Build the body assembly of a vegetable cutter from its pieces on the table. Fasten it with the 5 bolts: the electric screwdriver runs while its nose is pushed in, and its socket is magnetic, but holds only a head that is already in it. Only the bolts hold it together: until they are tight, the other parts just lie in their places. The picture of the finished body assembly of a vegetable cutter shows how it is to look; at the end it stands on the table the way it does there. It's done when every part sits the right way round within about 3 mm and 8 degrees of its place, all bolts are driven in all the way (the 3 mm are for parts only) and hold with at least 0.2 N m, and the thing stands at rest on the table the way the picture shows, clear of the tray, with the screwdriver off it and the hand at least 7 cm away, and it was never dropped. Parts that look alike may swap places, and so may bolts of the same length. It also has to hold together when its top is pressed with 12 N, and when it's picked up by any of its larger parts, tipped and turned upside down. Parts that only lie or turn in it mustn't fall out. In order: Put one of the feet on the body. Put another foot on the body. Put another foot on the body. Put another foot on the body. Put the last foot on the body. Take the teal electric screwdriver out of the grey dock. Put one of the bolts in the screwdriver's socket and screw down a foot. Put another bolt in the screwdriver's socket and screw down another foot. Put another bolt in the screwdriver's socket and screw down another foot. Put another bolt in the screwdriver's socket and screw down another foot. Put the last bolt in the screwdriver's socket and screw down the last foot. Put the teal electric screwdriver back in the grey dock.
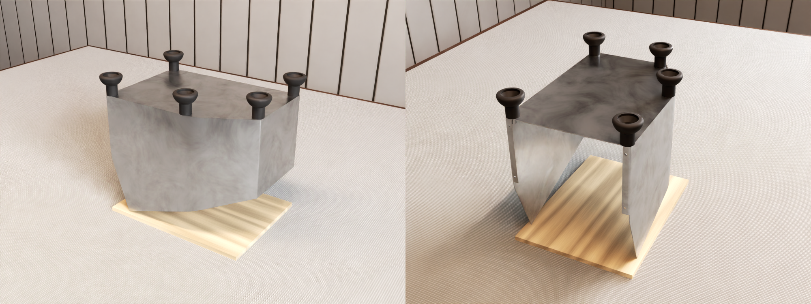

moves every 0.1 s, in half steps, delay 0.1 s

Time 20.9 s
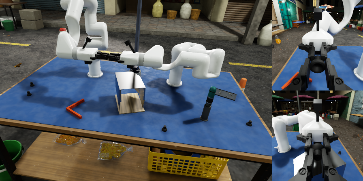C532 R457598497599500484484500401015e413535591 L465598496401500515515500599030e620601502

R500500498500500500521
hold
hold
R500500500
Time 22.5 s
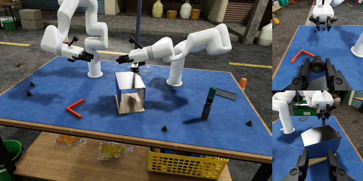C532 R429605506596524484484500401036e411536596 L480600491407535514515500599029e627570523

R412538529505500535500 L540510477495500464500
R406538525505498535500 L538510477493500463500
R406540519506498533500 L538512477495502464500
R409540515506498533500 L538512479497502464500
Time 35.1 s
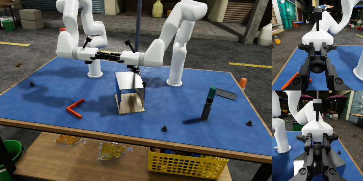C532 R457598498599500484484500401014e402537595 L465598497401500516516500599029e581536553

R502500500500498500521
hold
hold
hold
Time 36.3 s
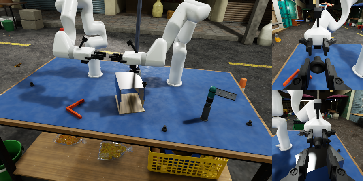C532 R450598499599501484484500401035e402537596 L469598496401504515515500599029e586536553

R402482517503500518500 L528506500496500472500
R398476516504500524500 L526506502496502470500
R402470517504498524500 L526506502496500472500
R406462519504498524500 L524508502494500471500
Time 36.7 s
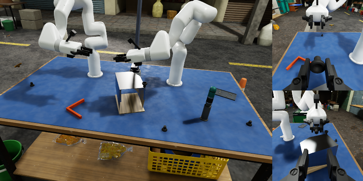C532 R429593503597515484484500401035e400538603 L476600496404525515516499599029e598538554

R410456521504498526500 L524510502494500471500
R410452521504498526500 L524508502496500472500
R410454523504498526500 L526510502496500470500
R410460525504498526500 L526510504494502469500
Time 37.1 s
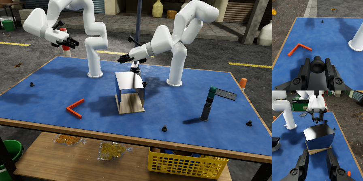C532 R409584507593533484484500401035e400539607 L481602497412545514515500599029e603539558

R406460527504498526500e497498486 L526510504496500472500
R404466529506498527500 L526512506496500472500
R399476531506498529500 L526514506496500472500
R403488531504498526500 L526512502496500472500
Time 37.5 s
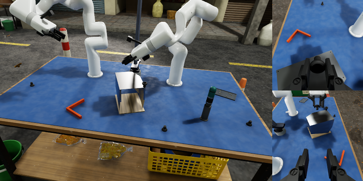C532 R388576514584552486484500401035e400539605 L487604498424563512515500599029e603539564

R399494535504500526500 L526512504496502472500
R401508535506498527500e504494444 L526514506496502470500
R405520533506498527500e482502473 L526514506496500470500
R405534533504498526500 L526512506494500469500
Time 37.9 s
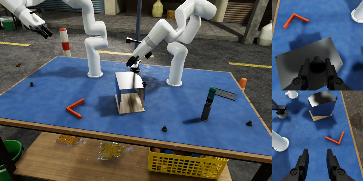C532 R367577521573568488484500401035e401537595 L493607499439579510516500599029e601538568

R403548531504500526500 L526512504494500471500
R414558524506498527500 L524514504496500472500
R418564524504498528500e486504503 L524516504496500472500
R424570522504500528500 L524516504496500472500
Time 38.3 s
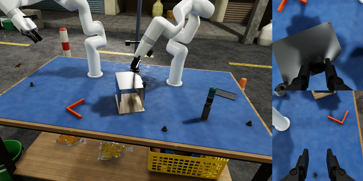C532 R347587528559580491484500401035e392540597 L498610499457590506515500599029e599538570

R428576519504500528500 L524516504496500470500
R435580517504500526500 L520516503496502470500
R436584519504500526500e506498498 L518516503496502472500
R443586516504500526500 L520520505496500472500
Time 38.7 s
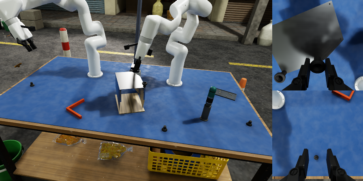C532 R331604533543590493484500401035e390541598 L503614500478598503516500599029e595537570

R449588514502500526500 L518518503496500472500
R455592511502498526500e508496497 L514520503496500474500
R457596509504500528500 L508522503498500480500
R464596505504500528500 L504522502499500490500
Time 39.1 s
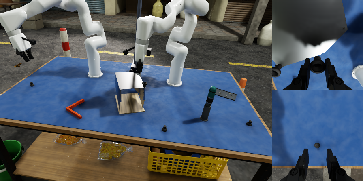C532 R320624536526596496484500401035e390541598 L507618501498600500515500599029e589536568

R467602506502500526500 L502518500498500496500
R474600502502500526500e486506499 L500512500
R476600502502500526500 L500510502
R484588499500498520500 L500508500
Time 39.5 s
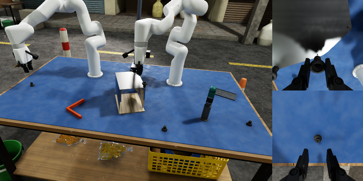C532 R313646538508600499484501401035e386543599 L507622501501600500515500599029e587535567

R492578499501500512500 L500506500
R498558494e474514494
R500542496500500504500 L500504500
R498522498
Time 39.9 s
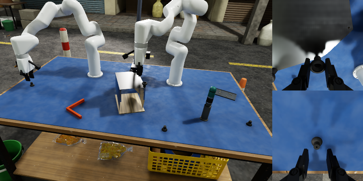C532 R311661538501600500484500401035e379546599 L507623501501600499515500599029e587535567

hold
R500500498 L500500500
hold
hold
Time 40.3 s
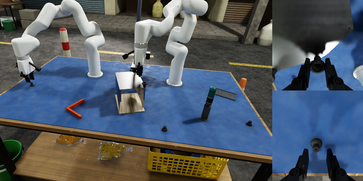C532 R311663537500600500484500401035e377547599 L507623501501600500515500599029e587535567

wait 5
R500502500
R500508502 L500502500
R500514502 L500506500
R500518502
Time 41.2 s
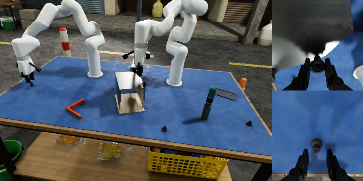C532 R311664538500600500484500401035e377548599 L507623501501600499515500599029e587535567

R500518500 L500506500
R500516502 L500504500
R500512500 L502504500
R502510500 L500502500
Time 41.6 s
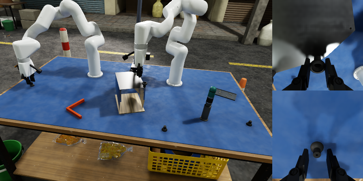C532 R311667538500600500484500401035e375549600 L507625501501600500515500599029e587535567

R502506500 L500502500
R500504502 L500504500
hold
hold
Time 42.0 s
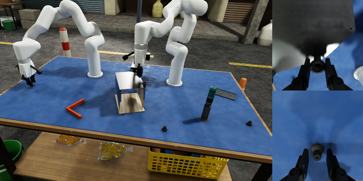C532 R311669538500600500484500401035e374550600 L507625501501600500515500599029e587535567

R500500500
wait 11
R500500500500500500464 L500502502500500500517
hold
hold
L500500498
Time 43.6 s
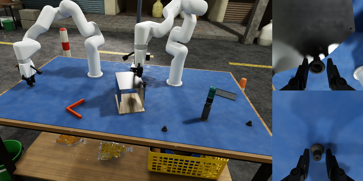C532 R311669538500600500484500401028e374550600 L507625501501600500515500599041e587535567

hold
hold
hold
hold
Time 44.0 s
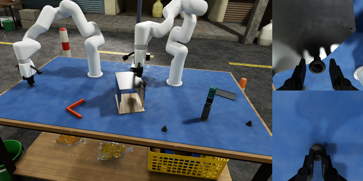C532 R311669538500600500484500401014e374550600 L507625501501600500515500599046e587535567

R500492500 L500494500
R500476500 L500482500
R508458497500500498500 L498466500502500504500
R523442494498500494500e542472495 L496452500503500510500
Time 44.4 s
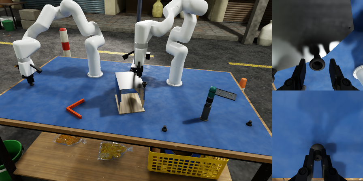C532 R311665538500600500484500401014e375549600 L507622501500600500516500599046e587535567

R543436489497498486500 L494446498503500518500
R565434485496500476500 L490446497504500526500
R584440480496500468500 L488452499506500531500
R590442475495500465500e532486496 L486450499505500535500e543510509
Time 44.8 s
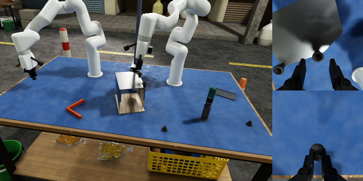C532 R322652535512599497484499401014e385543599 L506611501485599502516500599046e593536570

R592446473495500464500 L486452499506500533500
R596450471495500464500 L488450495506500533500
R598454473497500466500e520492501 L486450497506500533500
R598456473496500468500 L484452497506500533500
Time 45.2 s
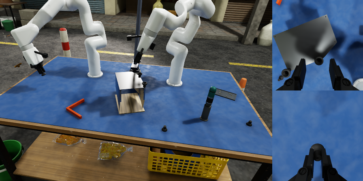C532 R342641529536593494484500401014e392540599 L503600500461592506516500599046e601538572

R598456471494498467500 L482452497506500533500
R596458473494500467500 L482452495506500533500
R596458473495500465500 L484454493506500533500
R598458473494500467500 L484458493506500533500
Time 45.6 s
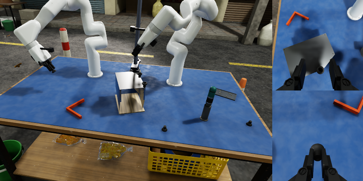C532 R364631523556583491484500401014e395539602 L499590499440580510516500599046e607540573

R602456472494500467500 L481464487505500535500
R600458471494500467500 L479478484504500532500
R598460471494500467500 L479496484504500532500
R598462471494500467500 L479516486506500533500
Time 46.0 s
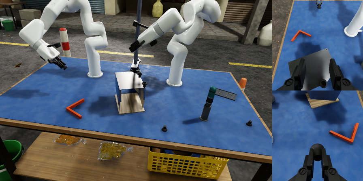C532 R385622517573567488484500401014e393541608 L495583497423563512516500599046e611542570

R601460469494500467500 L479532488506500533500
R596460471494500469500 L476536494506500533500
R598460473494500469500e487506507 L474536496506498533500
R600462475496502468500 L470536498506498533500
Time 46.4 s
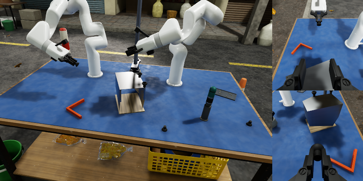C532 R407614510587548487485500401014e389543611 L490589494410541515516500599046e613543563

R600462475494502467500 L466534499504500532500e503510438
R594462477494502467500 L464526501504500532500
R594462475494502467500 L460522503506498533500
R600464473494502467500 L453518507506498533500
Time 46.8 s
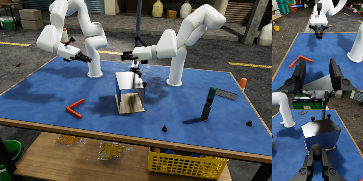C532 R428605505596526485485500401014e386545610 L482596494403518516516500599046e613544550

R594470473494502469500 L451510506504498526500
R588474477496502472500 L451504506503500518500
R572480481496502478500 L455500507499500510500
R553490488497502486500 L465498505e475496486
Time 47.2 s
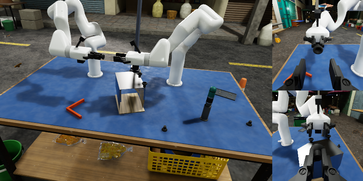C532 R448599500599504485485500401014e381546604 L472598496401500516516500599046e605544539

R535496493 L476498504
R524498496 L484500501
R514500497 L490500501
R510502499 L492500501
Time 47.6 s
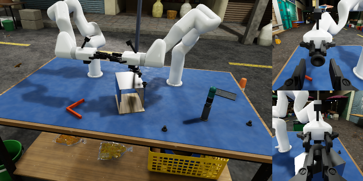C532 R456598498599500484484500401014e380546600 L467598496401500516516500599046e600543537

R506502496 L494500502
R506500498 L496500500
L498500500
R502500500 L498500502502500500500
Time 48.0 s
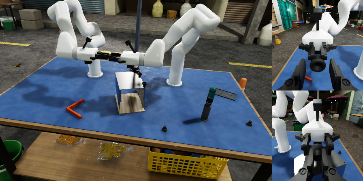C532 R457598498599500484484500401014e380545599 L466598497401500516516501599046e599543537

hold
L500500500
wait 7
L500500500500500500460
L500500500500500500460
L500500500500500500460
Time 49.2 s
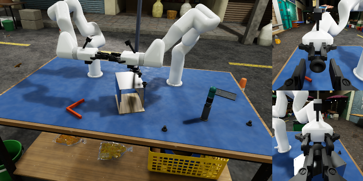C532 R457598498599500484484500401014e380545599 L466598497401500516516500599046e599543537

hold
L500500500500500500460
hold
hold
